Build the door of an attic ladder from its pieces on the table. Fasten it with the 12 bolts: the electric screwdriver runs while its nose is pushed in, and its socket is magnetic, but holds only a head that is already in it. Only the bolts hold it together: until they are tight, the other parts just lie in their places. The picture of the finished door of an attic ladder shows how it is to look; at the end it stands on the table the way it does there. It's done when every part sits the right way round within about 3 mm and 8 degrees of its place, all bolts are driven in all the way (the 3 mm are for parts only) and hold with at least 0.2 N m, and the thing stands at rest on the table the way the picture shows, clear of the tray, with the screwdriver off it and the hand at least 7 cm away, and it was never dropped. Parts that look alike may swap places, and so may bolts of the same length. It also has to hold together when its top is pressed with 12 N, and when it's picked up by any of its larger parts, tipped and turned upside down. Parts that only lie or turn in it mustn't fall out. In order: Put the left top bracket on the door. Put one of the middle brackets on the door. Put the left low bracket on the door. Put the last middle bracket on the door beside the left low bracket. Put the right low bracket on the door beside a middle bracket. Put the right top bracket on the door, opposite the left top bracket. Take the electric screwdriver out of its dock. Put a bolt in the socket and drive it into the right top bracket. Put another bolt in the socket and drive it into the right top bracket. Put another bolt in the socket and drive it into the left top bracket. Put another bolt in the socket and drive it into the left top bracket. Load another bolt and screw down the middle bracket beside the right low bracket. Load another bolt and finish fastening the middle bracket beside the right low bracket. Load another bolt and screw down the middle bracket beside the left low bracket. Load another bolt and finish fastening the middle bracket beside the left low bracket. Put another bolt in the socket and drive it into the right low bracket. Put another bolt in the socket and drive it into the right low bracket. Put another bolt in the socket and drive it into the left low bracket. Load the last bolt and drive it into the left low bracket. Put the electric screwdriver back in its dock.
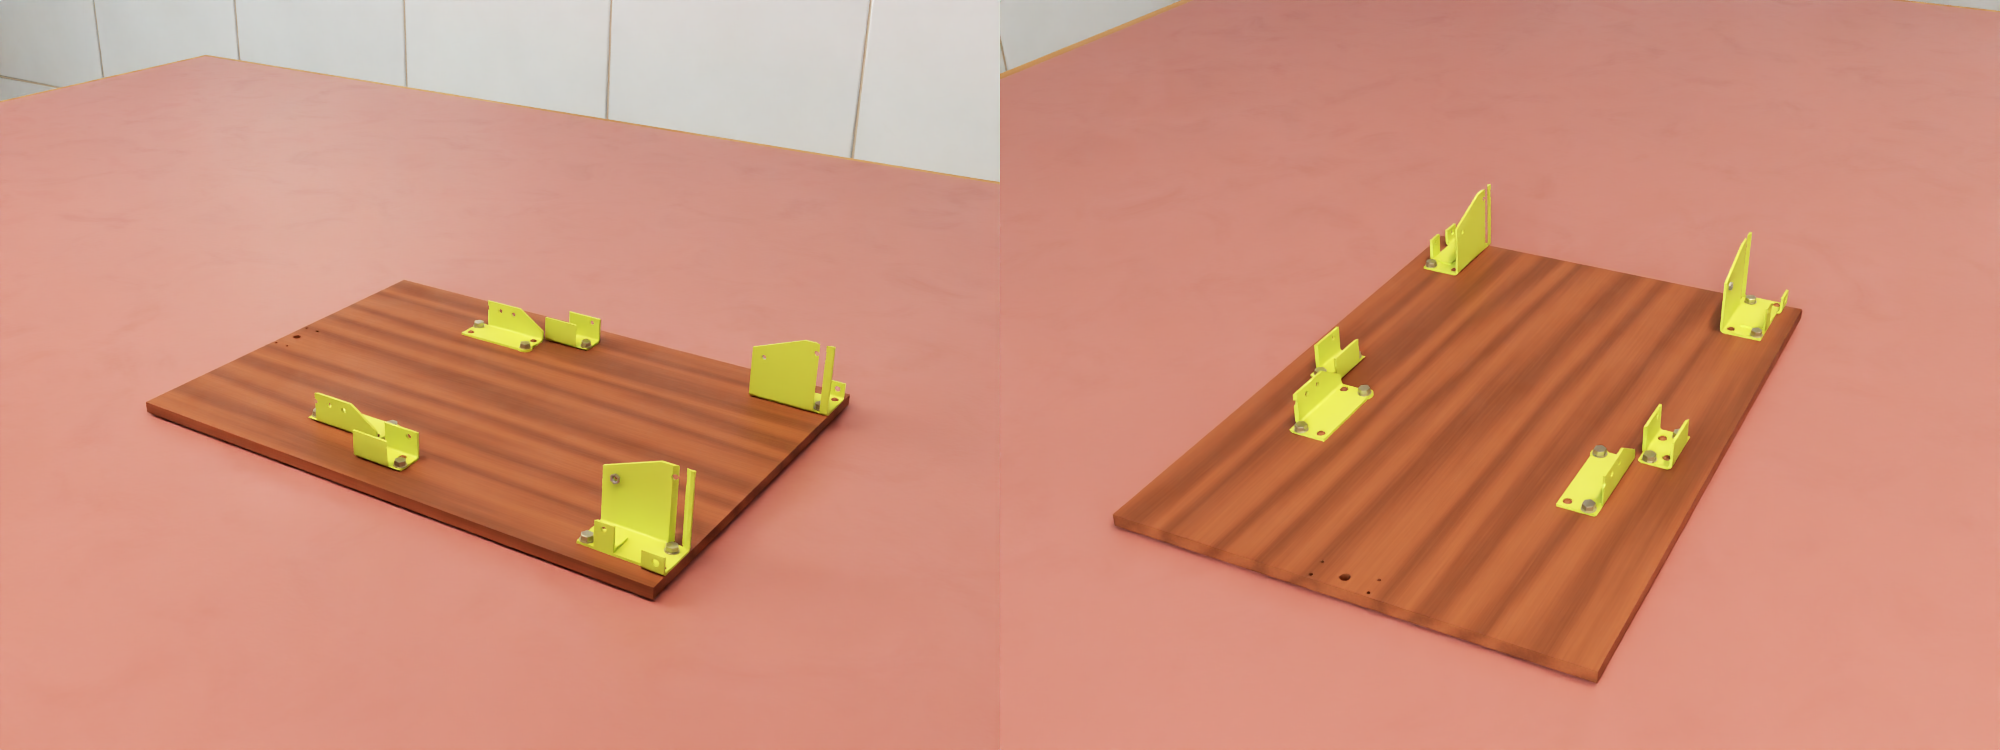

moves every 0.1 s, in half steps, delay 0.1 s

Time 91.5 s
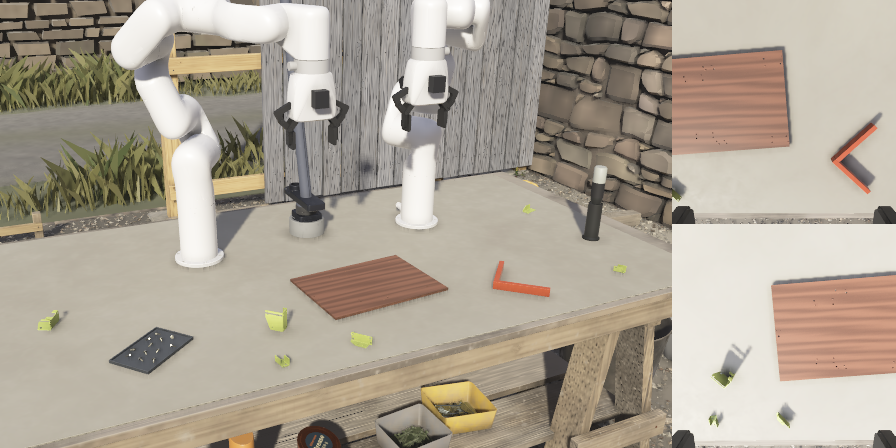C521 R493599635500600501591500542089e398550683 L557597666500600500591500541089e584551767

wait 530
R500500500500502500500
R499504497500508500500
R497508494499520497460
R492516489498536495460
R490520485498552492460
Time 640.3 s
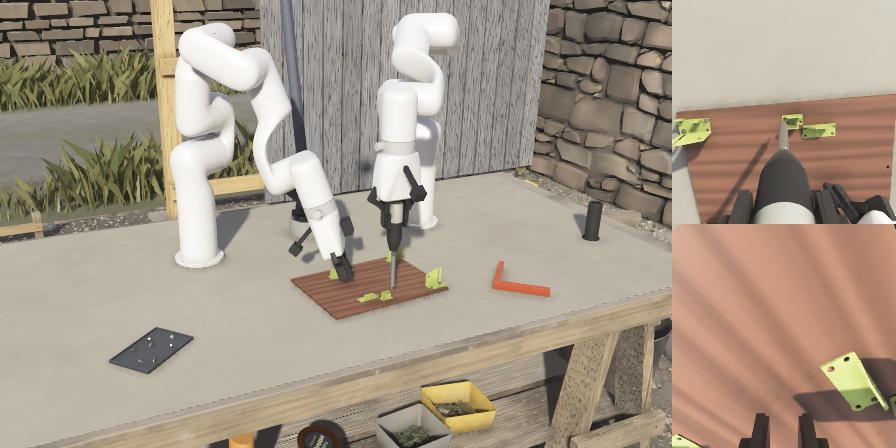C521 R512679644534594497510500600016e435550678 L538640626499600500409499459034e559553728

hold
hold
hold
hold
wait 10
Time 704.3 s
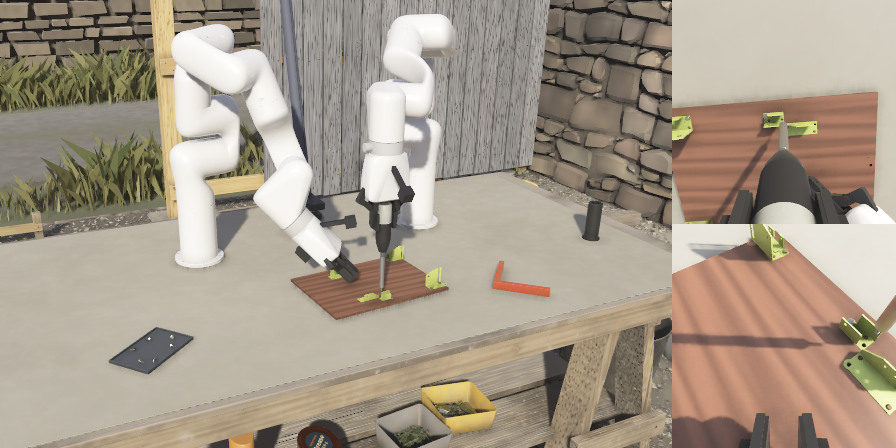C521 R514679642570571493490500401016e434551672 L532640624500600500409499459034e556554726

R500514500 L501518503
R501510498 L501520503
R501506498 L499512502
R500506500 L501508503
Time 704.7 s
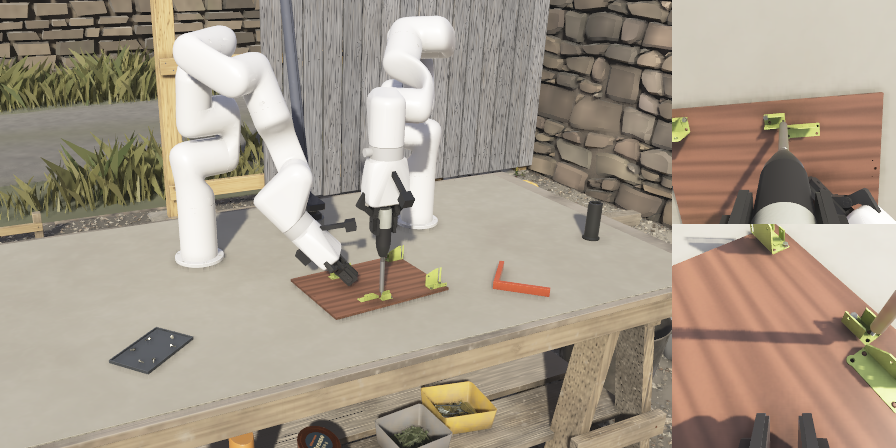C521 R514682642570571493490500400016e436552670 L532643624499600500409499459034e556554725

R499506502 L501506503
hold
L500500500
R497506501 L500502500
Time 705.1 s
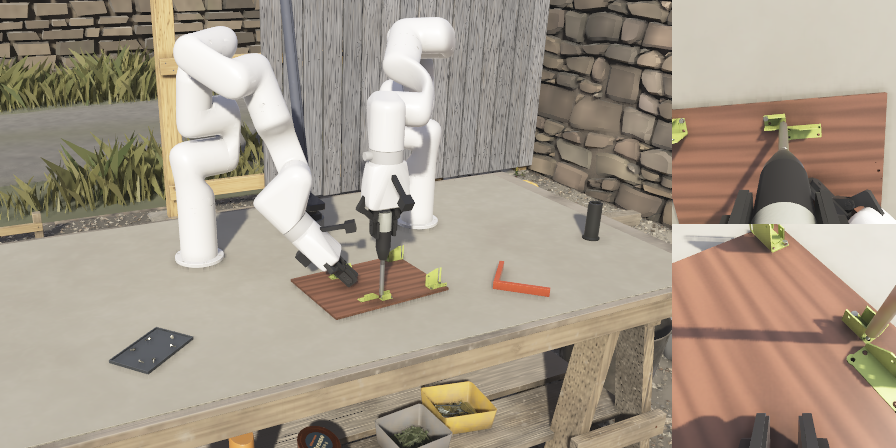C521 R514682642571571493490500401016e436552670 L532645625500600500409499459034e556554725

hold
hold
L502502501
hold
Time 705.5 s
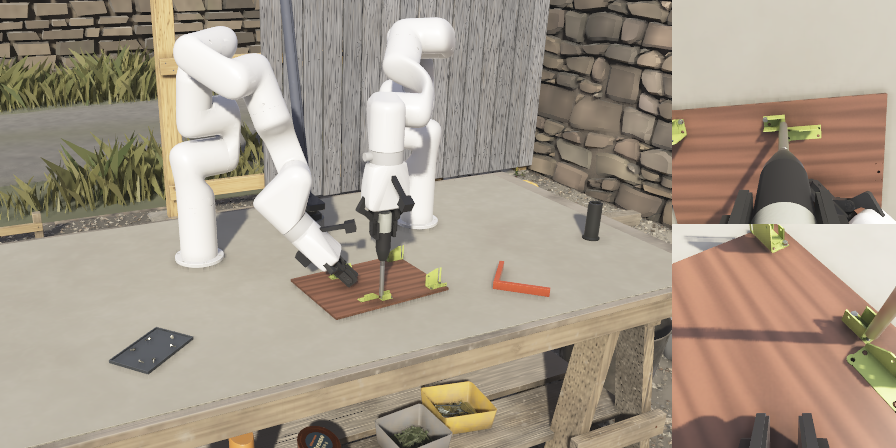C521 R514682642571570493490500400016e436552670 L532645625499600499409499459034e556554725

L500502500
hold
L499500497
hold
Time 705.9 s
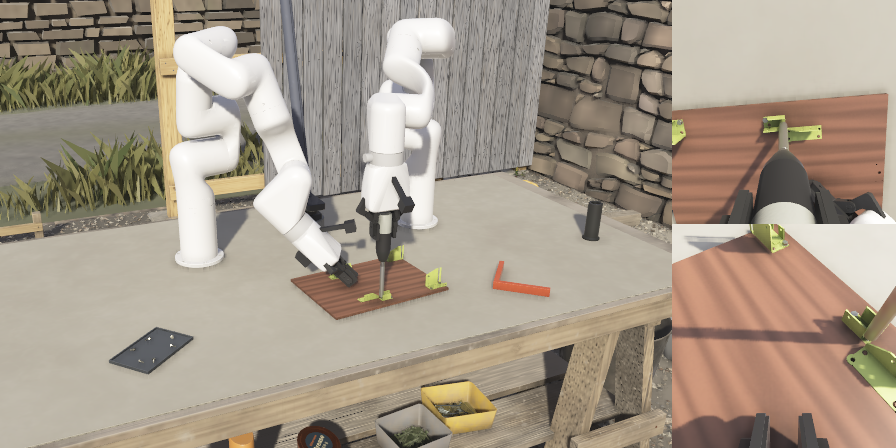C521 R514682642571570493490500400016e436552670 L532646625499600499409499459034e556555725

L500500500
hold
hold
hold
hold
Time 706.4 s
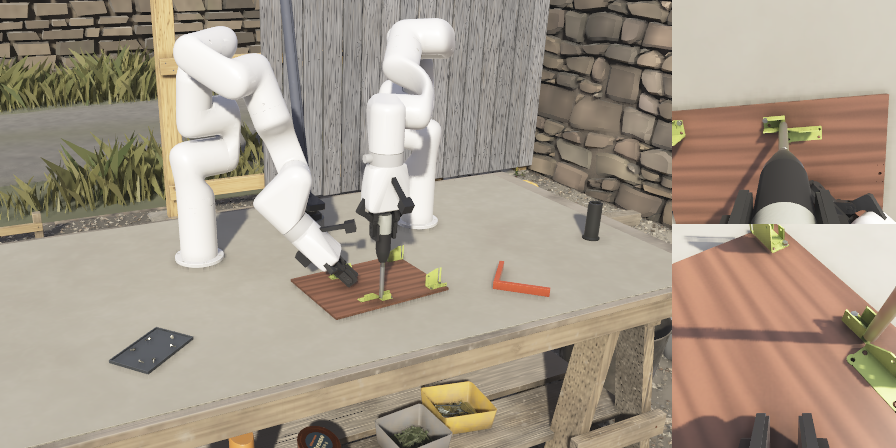C521 R514682642571570493490500400016e436552670 L532646624500600500409499459034e555555725

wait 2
R497508501 L500502500
L500506500
R497510501 L501508503
L501512503
L501514503
L501514503
L501514503
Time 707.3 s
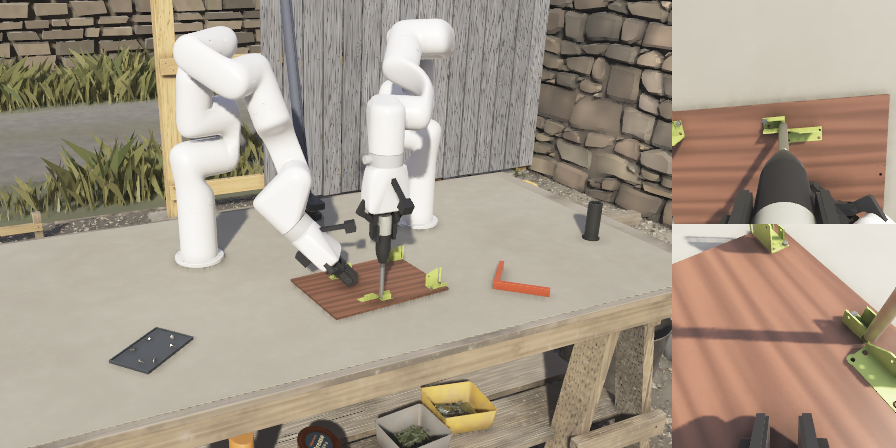C521 R514682642571570493490500400016e436552670 L532647624499600500409499459034e555555724

hold
hold
hold
hold
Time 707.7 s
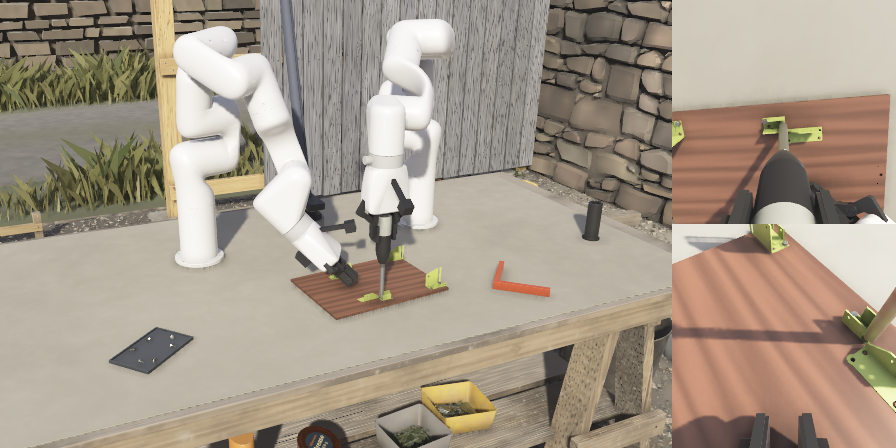C521 R514682642571570493490500400016e436552670 L532647624500600500409499459034e555555724

hold
hold
hold
L502514505
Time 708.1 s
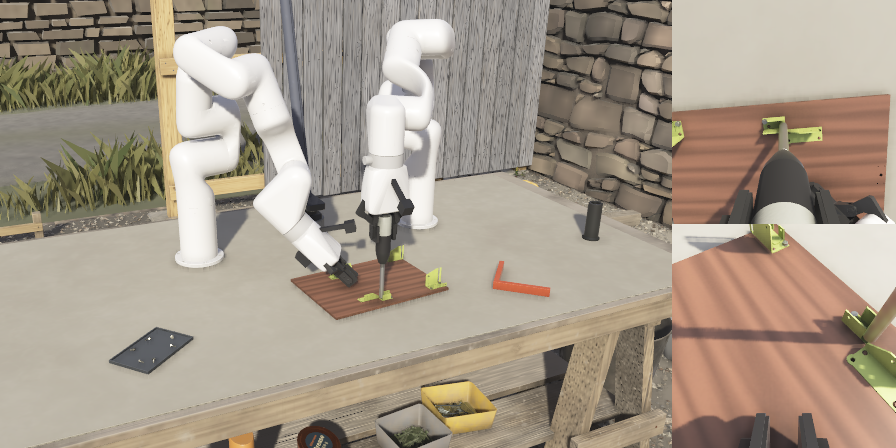C521 R514682642571570493490500400016e436552670 L532647624499600500409499459034e555555724

hold
L502514505
hold
hold
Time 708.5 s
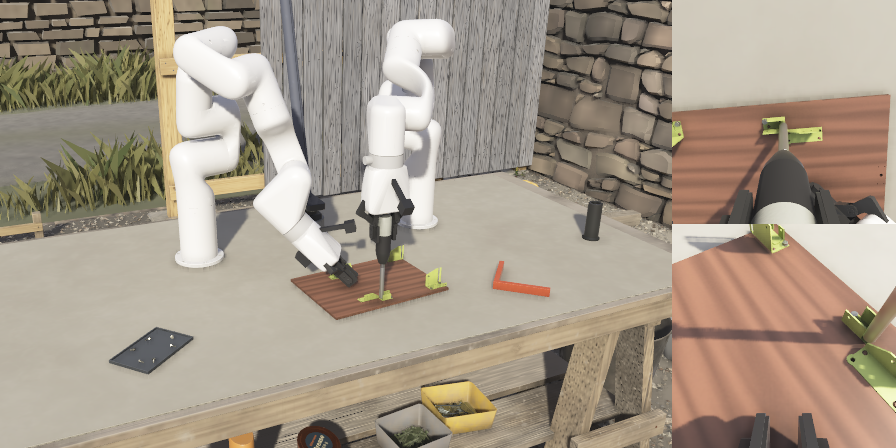C521 R514682642571570493490500400016e436552670 L532647625499600499409499459034e555555725

L503514504
hold
hold
L502514505
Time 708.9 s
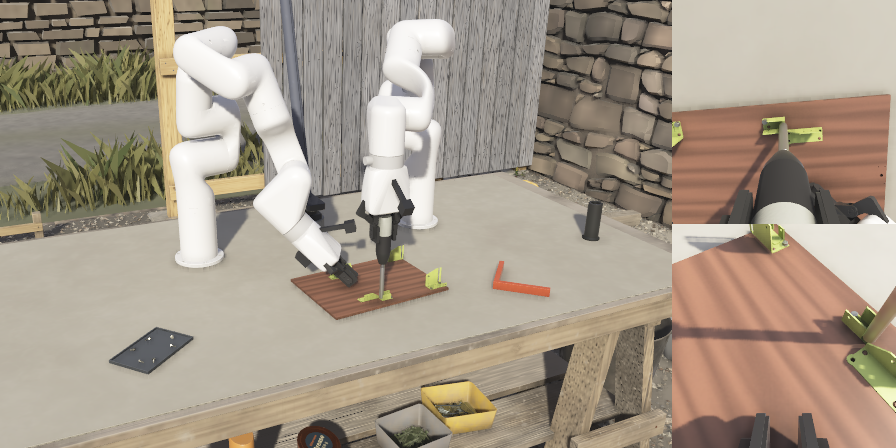C521 R514682642571570493490500400016e436552670 L532647625499600499409499459034e555555725

hold
hold
hold
L501514503
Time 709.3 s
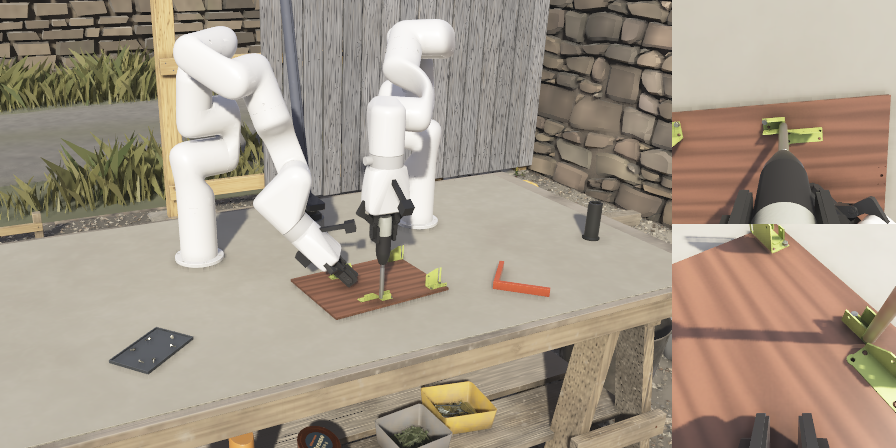C521 R514682642571570493490500400016e436552670 L532648625499600499409499459034e556555725

hold
hold
L502514505
hold
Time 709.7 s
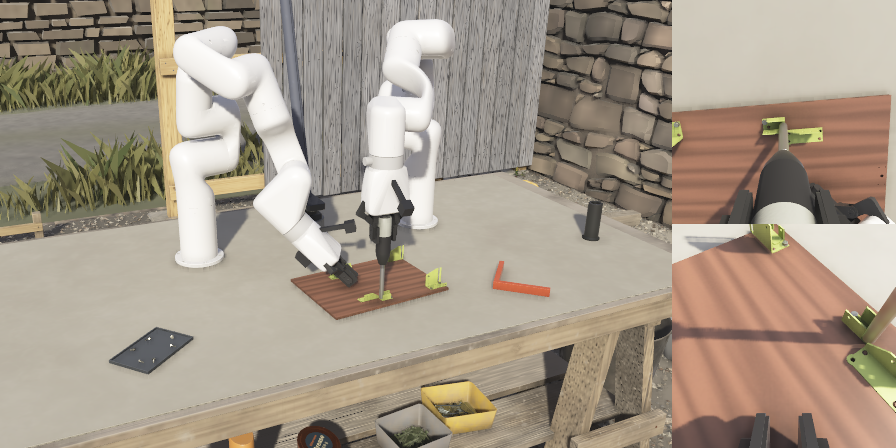C521 R514682642571570493490500400016e436552670 L532648625499600499409499459034e555555725

hold
hold
L503514504
hold
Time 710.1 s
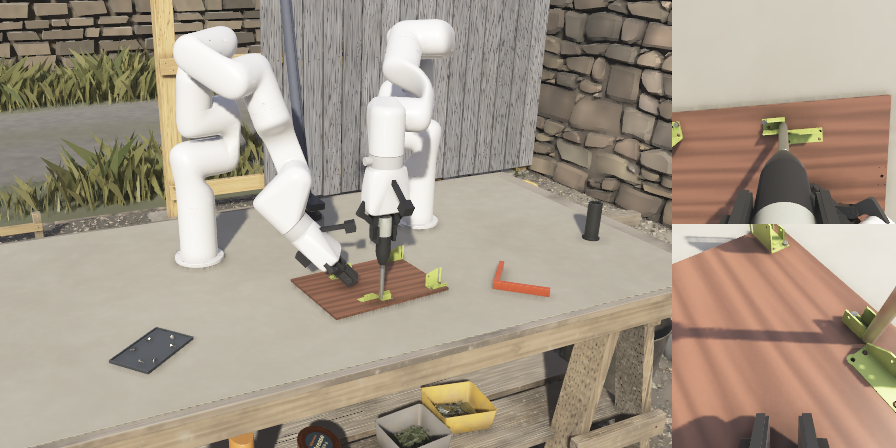C521 R514682642571570493490500400016e436552670 L532648625499600499409499459034e555555725

hold
hold
L500514504
hold
